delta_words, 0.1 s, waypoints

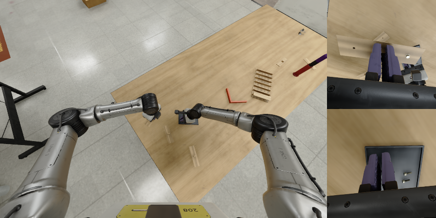R 141 820 240, -38 92 -4, -10 0 99, 6. L -60 648 212, 0 100 0, 57 0 82, 7. Base. Head 0 69. Camera 1612, 0 93 37, 100 0 0

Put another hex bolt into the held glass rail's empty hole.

R right 0 tipaway 0 open 1 L right 0 cw 1 close 7 B500500501 E503500
